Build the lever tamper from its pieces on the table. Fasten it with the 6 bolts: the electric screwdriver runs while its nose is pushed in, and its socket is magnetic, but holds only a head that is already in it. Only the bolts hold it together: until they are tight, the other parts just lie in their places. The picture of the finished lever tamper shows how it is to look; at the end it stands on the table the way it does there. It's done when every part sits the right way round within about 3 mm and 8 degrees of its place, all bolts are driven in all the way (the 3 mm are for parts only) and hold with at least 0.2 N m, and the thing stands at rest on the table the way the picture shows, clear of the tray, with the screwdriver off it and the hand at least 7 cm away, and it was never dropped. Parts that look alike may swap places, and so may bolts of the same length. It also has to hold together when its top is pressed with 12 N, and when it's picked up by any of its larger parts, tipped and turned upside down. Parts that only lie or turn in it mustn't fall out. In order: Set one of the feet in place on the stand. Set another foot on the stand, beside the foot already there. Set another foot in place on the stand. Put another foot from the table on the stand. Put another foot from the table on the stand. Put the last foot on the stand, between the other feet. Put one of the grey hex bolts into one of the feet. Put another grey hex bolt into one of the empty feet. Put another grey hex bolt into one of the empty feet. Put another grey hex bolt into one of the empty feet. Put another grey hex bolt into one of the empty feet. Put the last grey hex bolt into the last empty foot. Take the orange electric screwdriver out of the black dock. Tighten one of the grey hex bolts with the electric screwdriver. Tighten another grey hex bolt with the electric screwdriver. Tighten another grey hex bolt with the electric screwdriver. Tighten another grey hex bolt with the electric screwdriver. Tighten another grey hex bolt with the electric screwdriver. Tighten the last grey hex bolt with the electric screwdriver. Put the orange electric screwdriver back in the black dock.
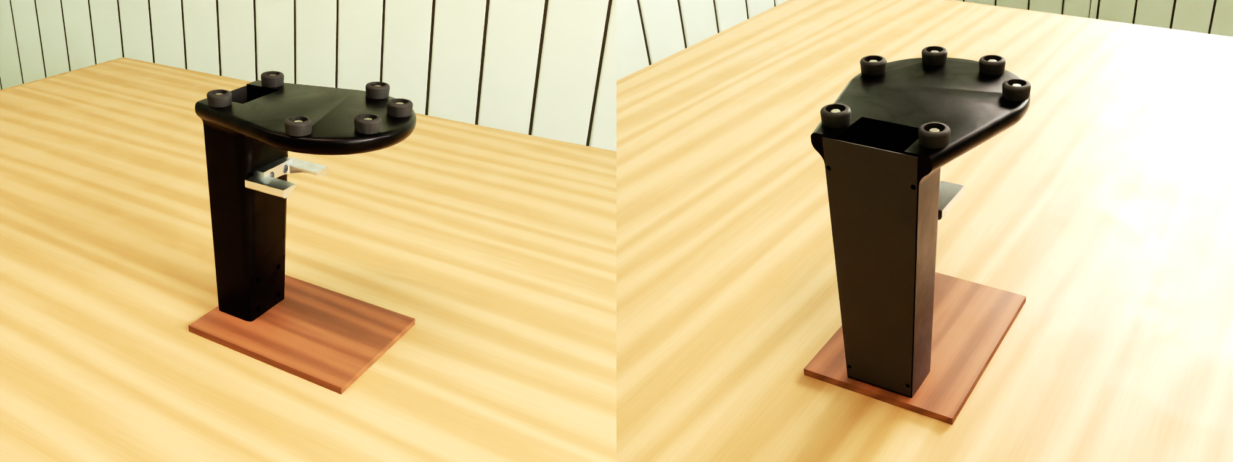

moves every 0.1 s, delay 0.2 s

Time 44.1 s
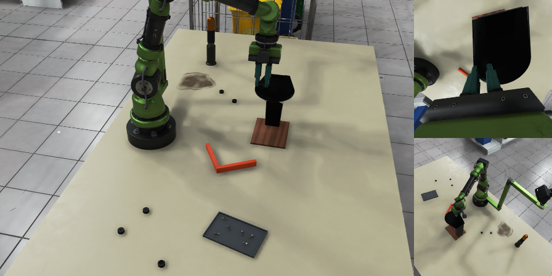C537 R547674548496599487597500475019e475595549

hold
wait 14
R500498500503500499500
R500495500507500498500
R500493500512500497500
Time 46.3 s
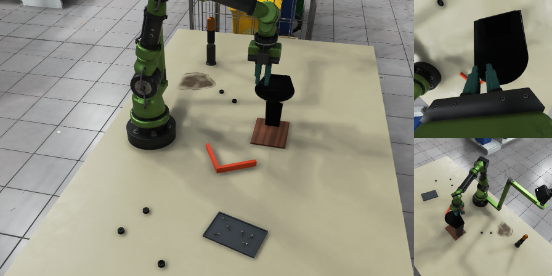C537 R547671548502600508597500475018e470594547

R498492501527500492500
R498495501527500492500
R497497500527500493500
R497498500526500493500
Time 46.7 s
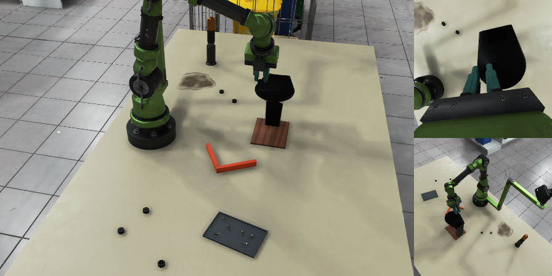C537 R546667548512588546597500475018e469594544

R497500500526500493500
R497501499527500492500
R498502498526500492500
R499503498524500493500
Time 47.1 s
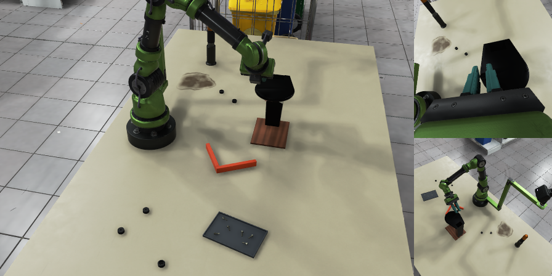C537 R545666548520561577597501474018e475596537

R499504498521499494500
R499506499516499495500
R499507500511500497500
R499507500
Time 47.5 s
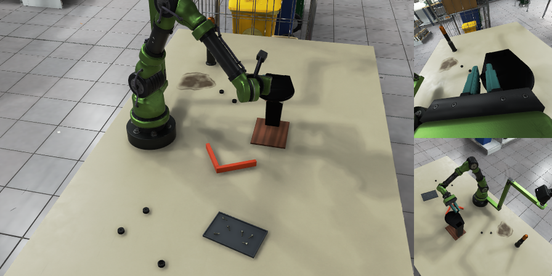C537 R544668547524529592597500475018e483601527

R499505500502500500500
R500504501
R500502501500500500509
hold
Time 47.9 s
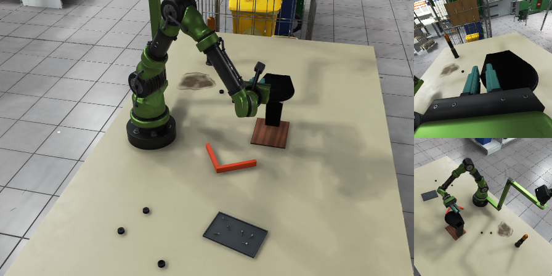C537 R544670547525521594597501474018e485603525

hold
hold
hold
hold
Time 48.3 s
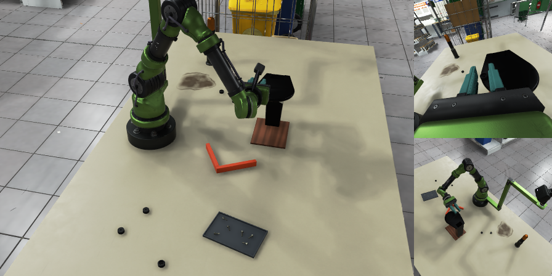C537 R544671547525521594597500474027e485603525

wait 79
R500499500
R500496500
R499492499
R498488497
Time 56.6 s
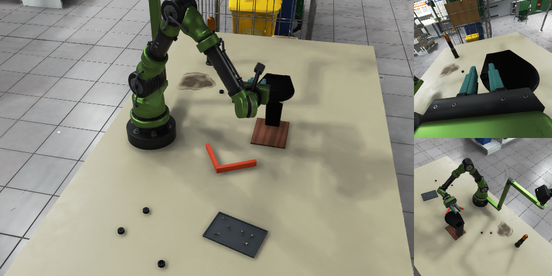C537 R544670547525522594597500474027e485602525

R491488490498500500500
R481489481497500501503
R474493475494501502500
R470498472491502503505
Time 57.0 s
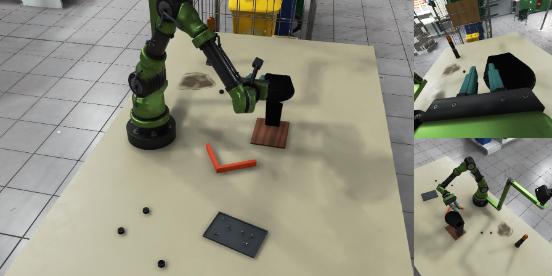C537 R540665543525524594597500474027e480600526

R468503470489502503500
R468507469488502504503
R469511468487501504500
R469513468487501505500
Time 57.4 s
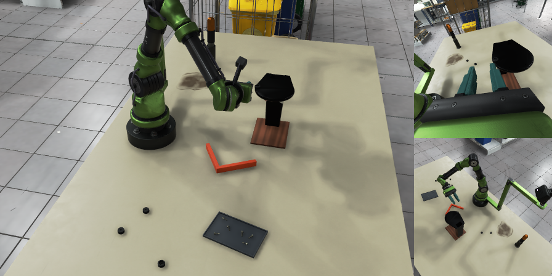C537 R527666530527540588596500471034e472597528

R469515469486501505500
R468518469486501505500
R469519470486501505500
R471520470486501505505
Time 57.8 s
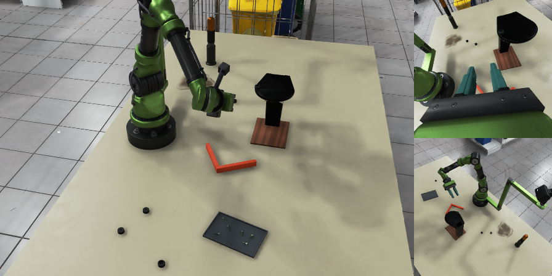C537 R513672516525558577595500469034e468596529

R471521470487501505500
R470522470487501505500
R470522471486501505500
R472522471486501505497
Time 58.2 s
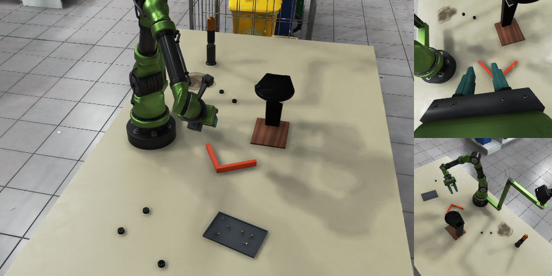C537 R500681502522574563594500467039e467596528

R471521470486500505500
R470519470486500505500
R471520471487501505500
R473522471487501506500
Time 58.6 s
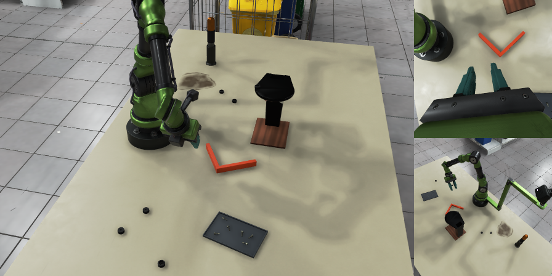C537 R488690489517587546594500467036e466597526

R474524472486500506500e497503492
R473525472486500505500
R473525472486501505500
R473525473487501505500
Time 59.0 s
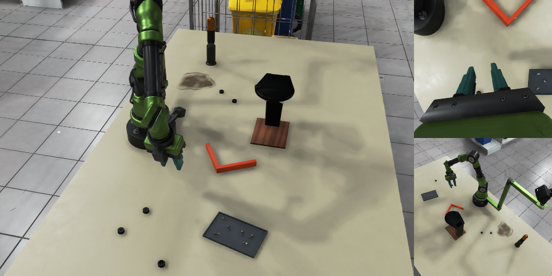C537 R476701477510595528594500466036e465598521

R476525475488500505500
R480525477488500505500e508507487
R484521481490500504500
R487517486492500503500
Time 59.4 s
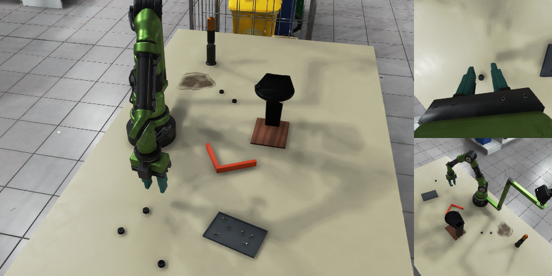C537 R466712465503599510594500465036e467601515

R491512491494500502500
R495507495496500501500
R498503497498500501500
R499501498
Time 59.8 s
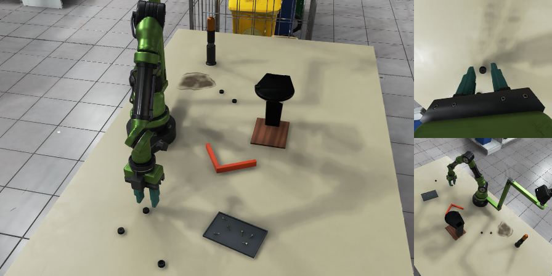C537 R461717461500600501594500465036e468603512

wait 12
R500500500500500500503
R500501501
R500503501500500500497
R499506501
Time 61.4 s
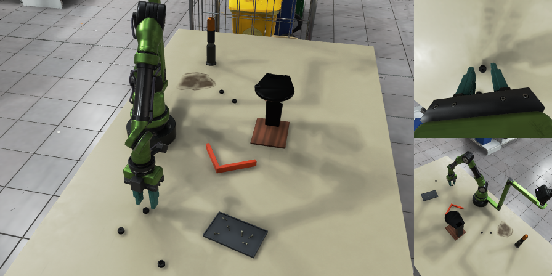C537 R461718460500600500594500465036e468603512

R499509501500500500497
R499510501500500500497
R499510500500500500497
R500508500
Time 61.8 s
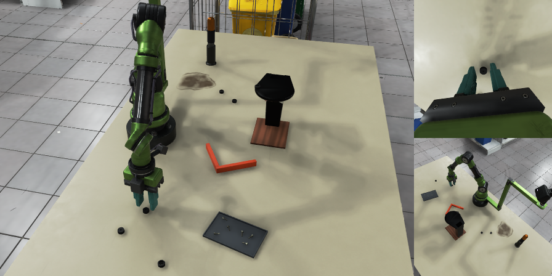C537 R461721461500600500594500465033e468604510

R500505500
R500502500
hold
R500500500500500500497
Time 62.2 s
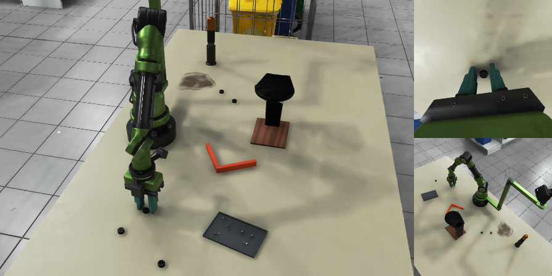C537 R461724461500600500594500465030e469605508

hold
R500500500500500500497
hold
R500500500500500500497
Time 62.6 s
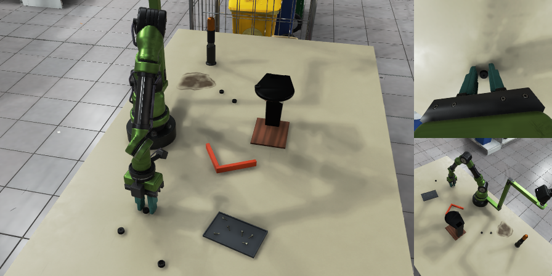C537 R461724461500600501594500465024e469605508

hold
R500500500500500500497
hold
R500500500500500500497
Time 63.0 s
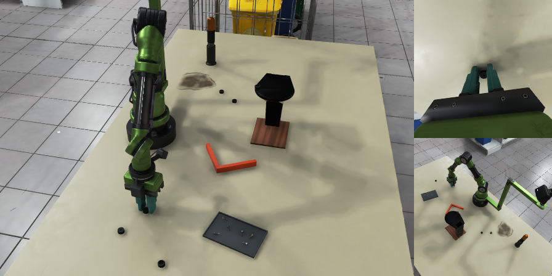C537 R461724461500600501594500465018e469605508

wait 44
R500499500
R500497500
R501493501
R502487502501500499500
R507482507505500498500
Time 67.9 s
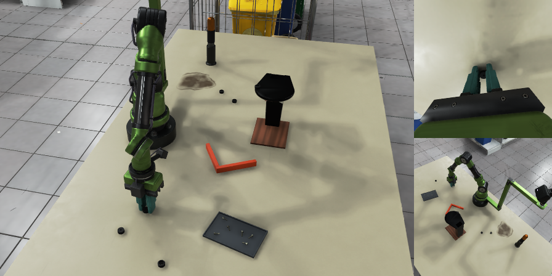C537 R461723461500600500594500465018e469604509

R516478513509501497500
R523476519512501495500
R528475523514501494500
R530474526516502494500
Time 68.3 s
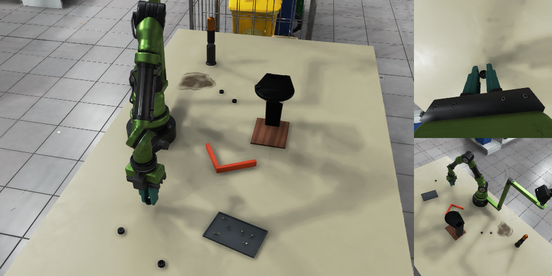C537 R466714465503599510593500464018e468601515

R532474527517502493500
R534475527516501493500
R535477527516501493500
R535478527516502493500
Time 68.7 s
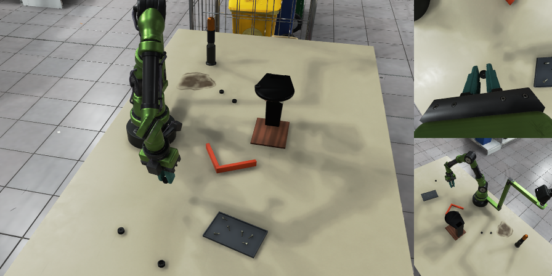C537 R479703476513594532593500462018e468600518

R535476527516502493500
R534475528516501493500
R533476527516501492500
R533477526516501492500
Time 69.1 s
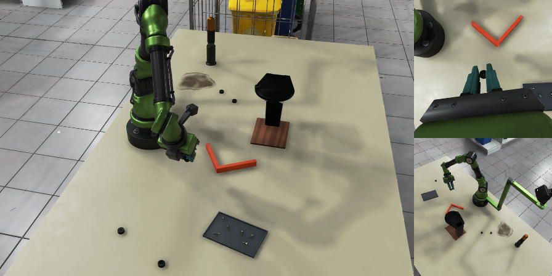C537 R494693489522582553592501460018e469599520

R534478526516501493500
R535479527516501493500
R535479526516500492500
R535478526516500492500
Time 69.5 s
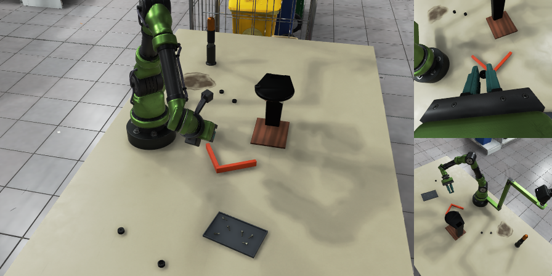C537 R508683501531565570591501459018e471600520

R535478526516500492500
R535478525516500493500
R534479525516499493500
R534481526515498492500
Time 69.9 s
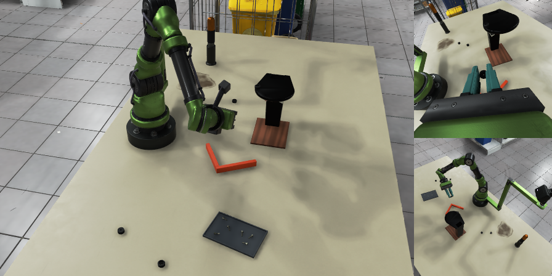C537 R523673512537542583591500459018e475601519

R535484527515498492500
R535489528515498494500
R532495528513498495500
R528500526511498495500
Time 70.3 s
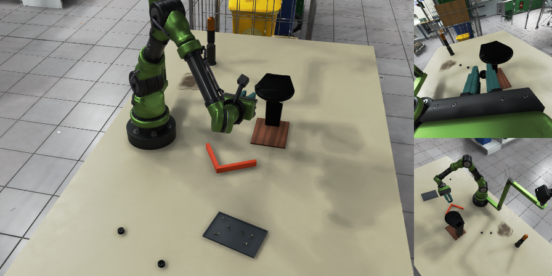C537 R539665524537518591593500462018e481604516

R523503522508498496500
R516504516505499498500
R510503511503499499500
R506503506
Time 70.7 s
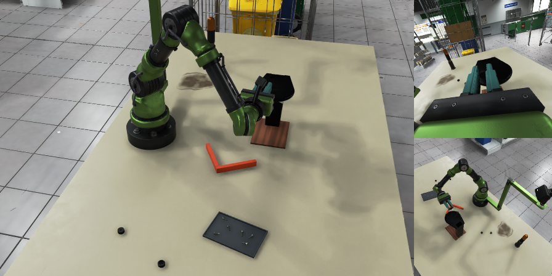C537 R550665535534502594594500466018e489609515

R503502502
hold
hold
hold
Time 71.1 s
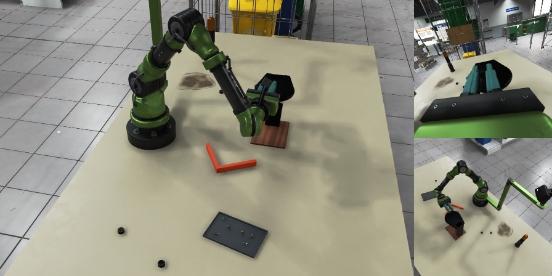C537 R552666537534500594594500466018e490610515

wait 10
R499501500
R499503500
R500506500
R500507500
R500507500
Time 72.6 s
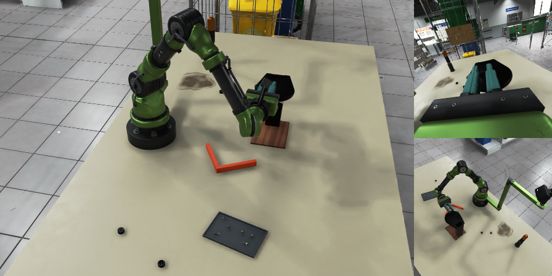C537 R552667537534500594594500466018e491610515

R500506500
R500504500
R500502500500500500507
hold
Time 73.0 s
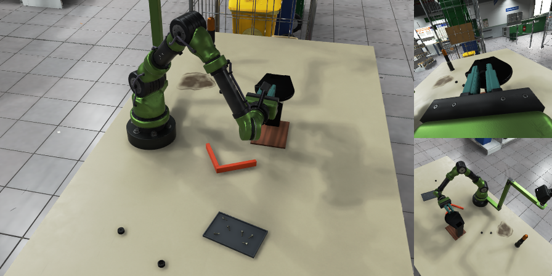C537 R552670537534500594594500466018e492611513

hold
hold
hold
hold
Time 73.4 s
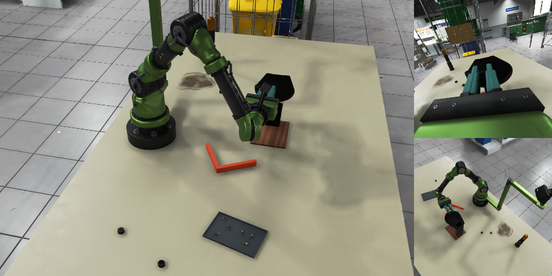C537 R552670537534500594594500466025e492611513

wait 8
R500500500498500501500
R500500500495500502500
R501501501490500504500
R501501502485500505500
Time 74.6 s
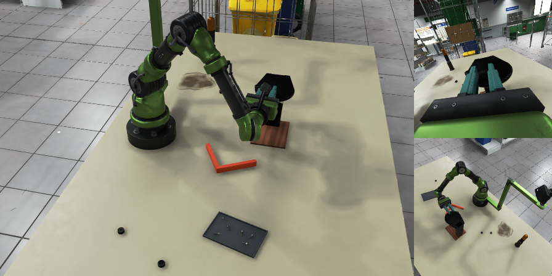C537 R552670537534503594594500466025e491610515

R501501502480500507500
R501501502477500509500
R501500502475500510500
R500501502475500510500
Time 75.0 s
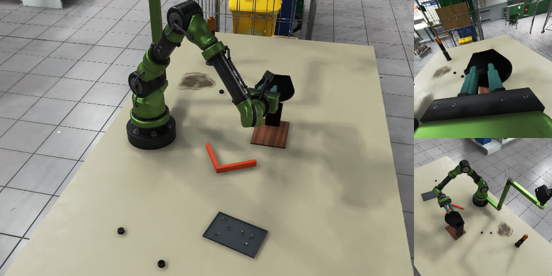C537 R552671538532529590594500466025e487603525

R500501502475500509500
R501501501475500509500
R501502501475500510500
R500502501475500510500
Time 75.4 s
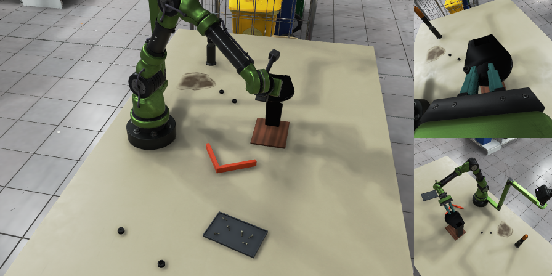C537 R552671539525564572594500467025e480597537

R500502501475500509500
R500502501475500509500
R500502501475500509500
R500502500476501509500
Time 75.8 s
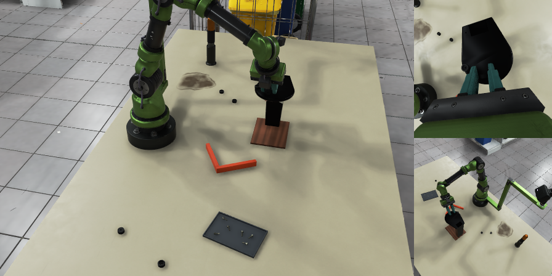C537 R552672539515589543594500467025e476595543

R500502500477501509500
R500503500478500508500
R500502499481500507500
R500502499485500506500
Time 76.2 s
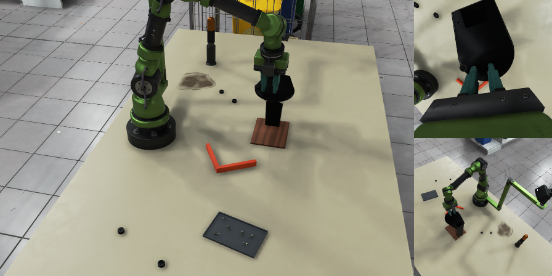C537 R552673539502600508594500466025e477595548

R500502500490500504500
R500501500495500502500
R500501500498500501500
hold
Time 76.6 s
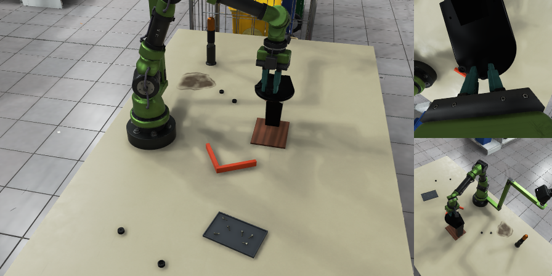C537 R553674539496599488594500466025e480596550

R500500500
hold
hold
hold
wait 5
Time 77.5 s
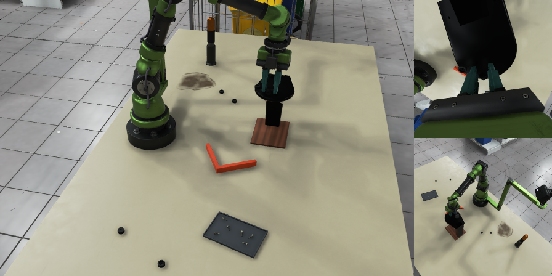C537 R553674539495599487594500466025e480596550

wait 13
R500500500500500500497
hold
hold
hold
hold
hold
hold
R500500500500500500497
hold
R500500500500500500497
hold
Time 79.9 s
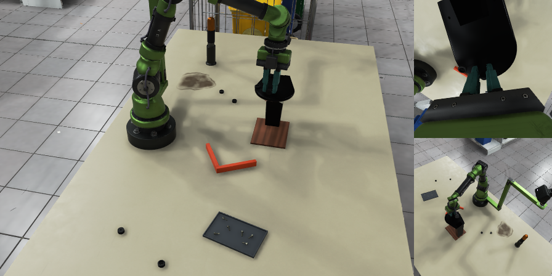C537 R553674539495599487594500466019e480596550

hold
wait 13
R500499500501500499500
R500496500504500498500
R500494500509500497500
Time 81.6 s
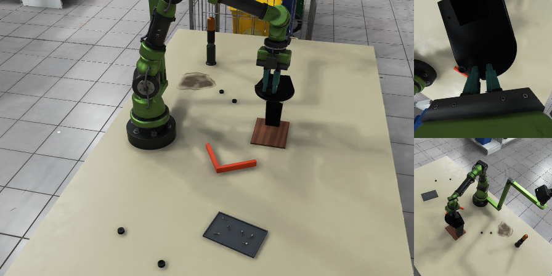C537 R553674539496599488594500466018e480596550

R500492501514500495500
R499492501519500493500
R499492499523500491500
R499492498526500491500
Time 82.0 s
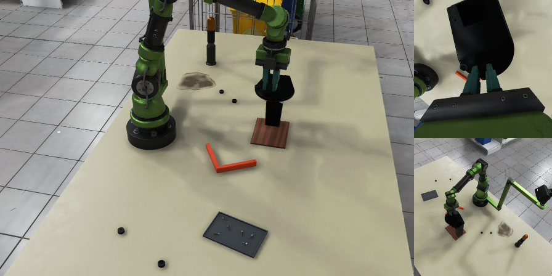C537 R552671539502600508594500466018e476595547

R499492499526500490500
R498494499526500490500
R498495499526500490500
R498497499526500491500
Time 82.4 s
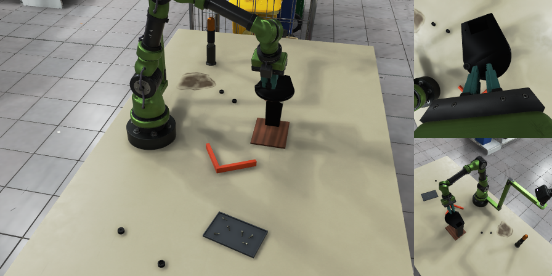C537 R552667539516588545594500466018e474595543

R498498498525500491500
R497499498526500490500
R497499498526500490500
R497501497524500490500
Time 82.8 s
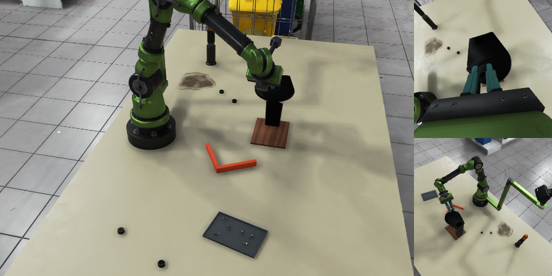C537 R551666538527561575594501466018e479597536

R497504496522500491500
R498506497519500493500
R499508499513499495500
R500508500507499497500
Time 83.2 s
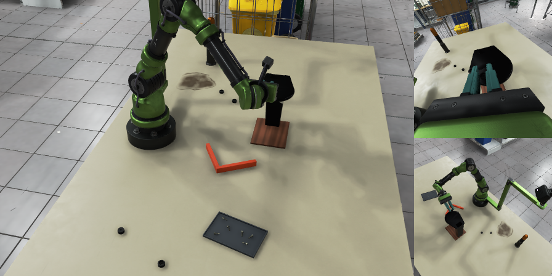C537 R550668536533529590594500466018e486603526

R500506500503500499500
R500504500
R500503500
R500502500500500500509
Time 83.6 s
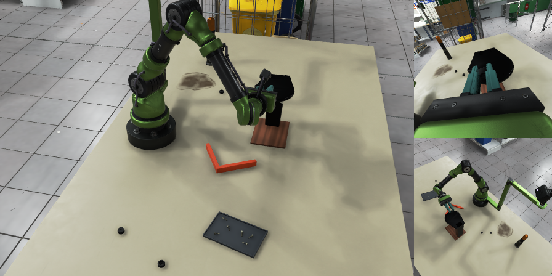C537 R550670536533522592594500466018e489605522

hold
hold
hold
hold
